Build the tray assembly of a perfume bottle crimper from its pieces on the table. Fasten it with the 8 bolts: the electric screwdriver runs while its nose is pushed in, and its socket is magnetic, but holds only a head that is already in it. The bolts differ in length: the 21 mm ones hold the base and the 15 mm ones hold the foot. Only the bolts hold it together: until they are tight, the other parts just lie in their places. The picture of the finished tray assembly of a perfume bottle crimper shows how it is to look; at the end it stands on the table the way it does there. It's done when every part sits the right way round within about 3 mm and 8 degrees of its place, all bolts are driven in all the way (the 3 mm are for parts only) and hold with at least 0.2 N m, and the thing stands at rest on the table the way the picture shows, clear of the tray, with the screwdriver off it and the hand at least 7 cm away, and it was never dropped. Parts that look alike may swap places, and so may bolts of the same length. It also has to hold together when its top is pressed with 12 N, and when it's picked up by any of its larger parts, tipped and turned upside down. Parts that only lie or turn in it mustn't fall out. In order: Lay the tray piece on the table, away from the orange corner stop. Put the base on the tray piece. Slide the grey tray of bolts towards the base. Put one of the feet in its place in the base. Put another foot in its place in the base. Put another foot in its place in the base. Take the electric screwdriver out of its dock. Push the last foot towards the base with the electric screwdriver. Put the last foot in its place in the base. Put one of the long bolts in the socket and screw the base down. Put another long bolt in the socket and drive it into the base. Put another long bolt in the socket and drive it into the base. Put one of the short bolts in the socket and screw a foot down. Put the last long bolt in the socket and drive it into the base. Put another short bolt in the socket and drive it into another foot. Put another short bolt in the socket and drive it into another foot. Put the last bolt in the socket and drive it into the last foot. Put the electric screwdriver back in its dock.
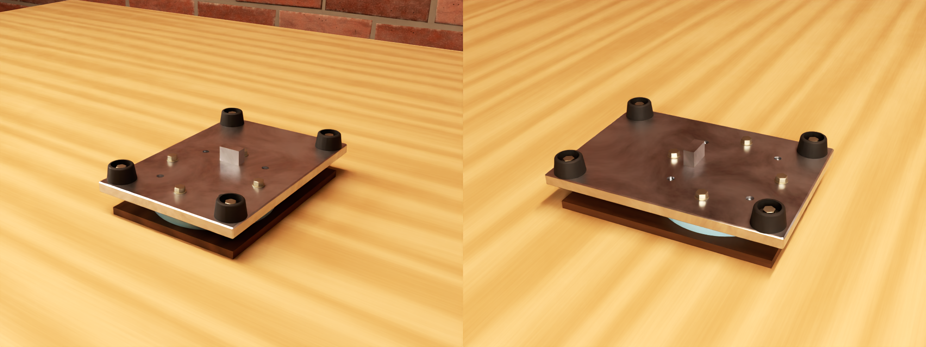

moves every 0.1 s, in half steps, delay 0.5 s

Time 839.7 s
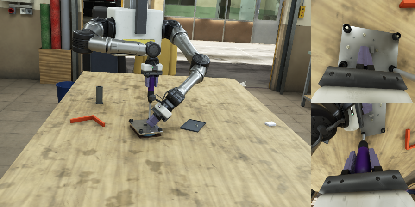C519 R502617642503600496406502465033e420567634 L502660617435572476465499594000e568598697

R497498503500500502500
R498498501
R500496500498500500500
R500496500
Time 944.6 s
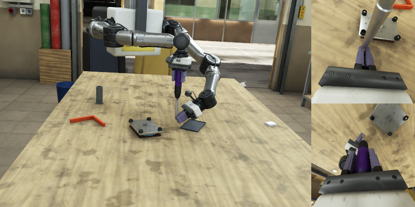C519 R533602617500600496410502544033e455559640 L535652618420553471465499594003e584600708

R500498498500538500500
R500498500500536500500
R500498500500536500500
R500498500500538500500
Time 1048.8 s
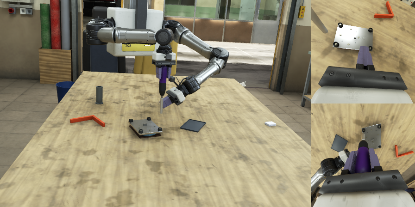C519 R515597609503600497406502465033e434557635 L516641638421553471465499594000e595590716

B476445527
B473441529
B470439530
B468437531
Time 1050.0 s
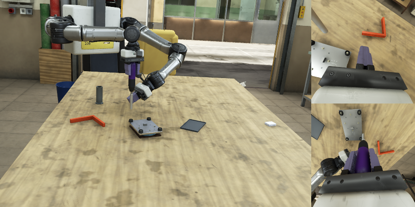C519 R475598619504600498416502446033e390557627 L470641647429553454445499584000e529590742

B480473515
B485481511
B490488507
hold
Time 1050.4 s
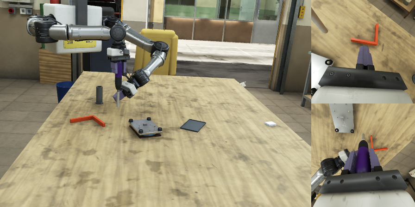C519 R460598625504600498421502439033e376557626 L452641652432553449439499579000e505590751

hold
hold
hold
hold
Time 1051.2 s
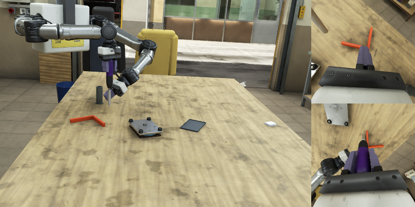C519 R452597628504600498423502436033e369557626 L444641655435553446436499577000e494590755

hold
hold
hold
hold
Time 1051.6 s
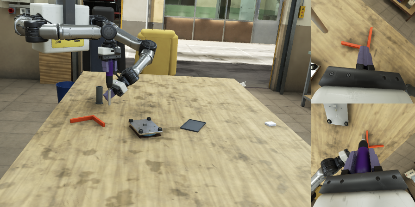C519 R452598628504600498423502436033e369557626 L443641655435553446436499577000e494590755

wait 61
R499498504500498500500 L504498501
R497496514500496500500 L515496506500496500500
R493492529500490500500 L532492512500492500500
R487488550500482500500 L554486522500488500500
R480486571500476500500 L573480528500484500500
R474486588500472500500 L588476534500480500500
R472486596500468500500 L596474538500476500500
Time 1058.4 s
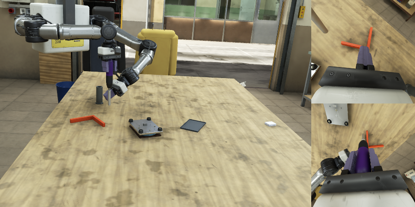C519 R452598628504600498424502435033e368557626 L444641655435553446436499576000e495590756

R472484598502466500500 L599474543500476500500
R471484600501466502500 L599474543500478500500
R471488602500466502500 L601474542500478500500e514474561
R471490602500466500500 L598474539500478500500
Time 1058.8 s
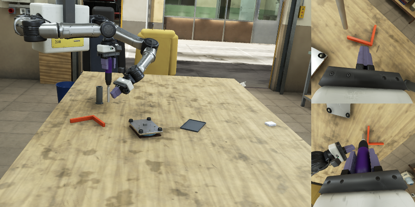C519 R448595640505600498434502425033e366556625 L456637660441553440428499570000e499586767

R471490602502466500500 L588474534500478500500
R469492599502466500500 L571478528500482500500
R469496599500466500500 L549486518500488500500
R471498600500466500500 L528492511500494500500
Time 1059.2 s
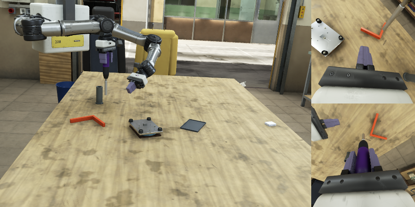C519 R442593661505600499454501411033e368554626 L477632669452553430417499556000e502582781

R473500600500466500500e546492532
R473502600502466500500 L504500501
R471504600501466502500
R472504596500468500500
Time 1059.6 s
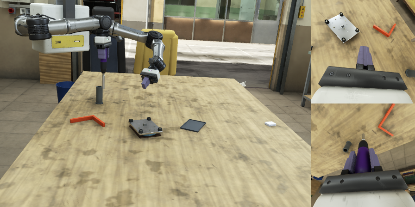C519 R436591683505600501477502403033e374554629 L495627676462553424410499544000e503578789

R477508583500472500500 L500500500
R482512564500478500500
R490518533
R498518510
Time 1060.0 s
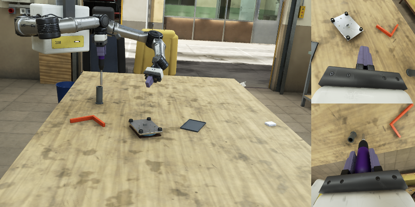C519 R430592704505600502502502400033e384553637 L497626676463553424409499543000e504578790

R500510498
hold
hold
hold
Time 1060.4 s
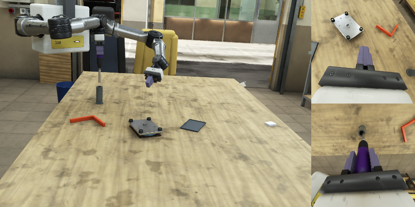C519 R426594720504600502521501402033e392554644 L497626676464553424409499542000e504578790

hold
R500498500
hold
hold
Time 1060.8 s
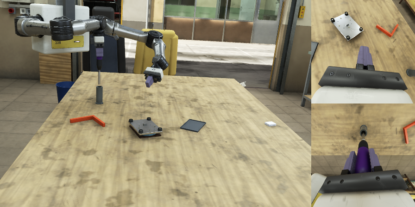C519 R426597720504600502520501402033e392555644 L497626676464553424409499542000e504578790

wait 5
R500500500
R502508500
R502518500500498498500
R502528500
R500536498
R499550498
R500562500
R500568502
R500564500
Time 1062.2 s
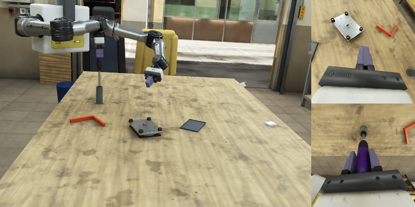C519 R426599721505600503521501402033e392558644 L497626676464553424409499542000e504578790

R500548500
R500530500
R500512500
hold
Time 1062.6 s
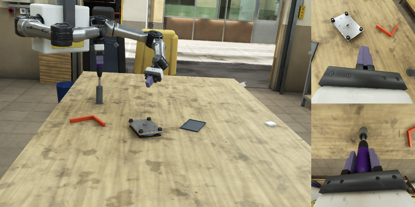C519 R426611720505600502521501402033e392566644 L497626676464553424409499542000e504578790

hold
hold
hold
hold
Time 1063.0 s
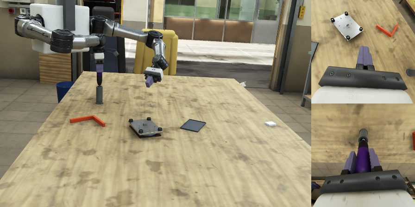C519 R426621720505600502521501402033e392570644 L497626676464553424409499542000e504578790

R500502500
R500506500
R500508500
R502508500
R502510500
R500510500
R500508500
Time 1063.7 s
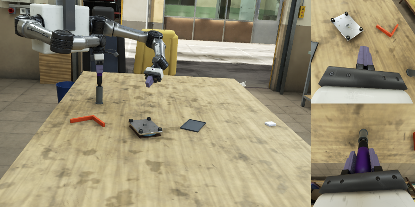C519 R426621720505600502521501402033e392571644 L497626676464553424409499542000e504578790

R500506498
R500504498
hold
hold
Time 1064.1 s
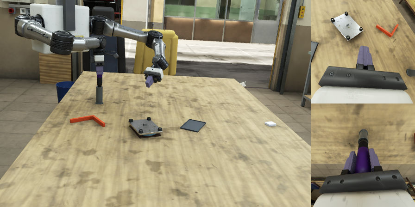C519 R426624720505600502521501402033e392572644 L497626676464553424409499542000e504578790

hold
hold
hold
hold
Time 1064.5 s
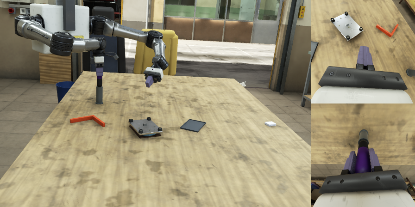C519 R426625721505600503521502402033e392573644 L497626676464553424409499542000e504578790

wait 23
R500502498500500500520 L500500500500500500510
hold
hold
hold
hold
hold
L500500500500500500513
R500492500
R500482500500500500504 L500500500500500500518
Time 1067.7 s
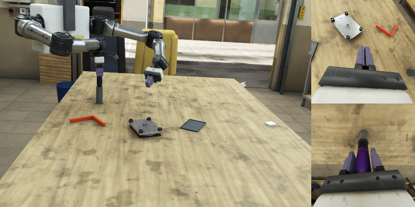C519 R426625720505600503521502402048e392573644 L497626676464553424409499542010e504578790

R500460500
R500438500500500500507 L500500498500500500518
R500426500
R500426500 L500500500500500500515
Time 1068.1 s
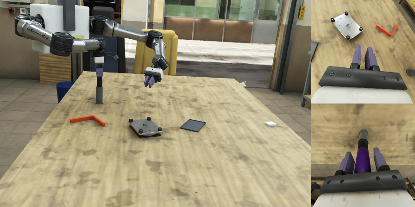C519 R426625720505600503521502402053e392573644 L497626676464553424409499542023e504578790

R500442500
R500462500
R500482500
hold
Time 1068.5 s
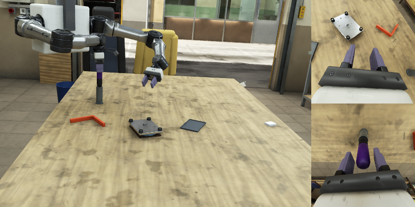C519 R426615720505600503521502402057e392566644 L497626676464553424409499542050e504578790

hold
hold
hold
hold
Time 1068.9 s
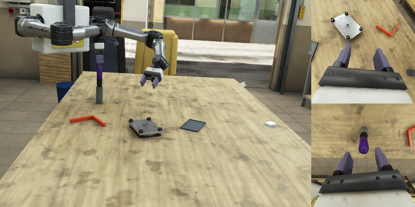C519 R426604720505600503521502402060e392560644 L497626676464553424409499542061e504578790

hold
hold
hold
hold
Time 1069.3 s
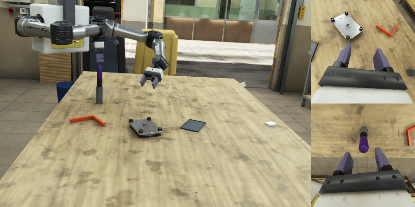C519 R426604720505600503521502402060e392560644 L497626676464553424409499542061e504578790

hold
hold
hold
hold
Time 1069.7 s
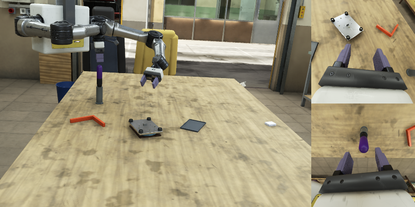C519 R426604720505600503521502402060e392560644 L497626676464553424409499542061e504578790

done
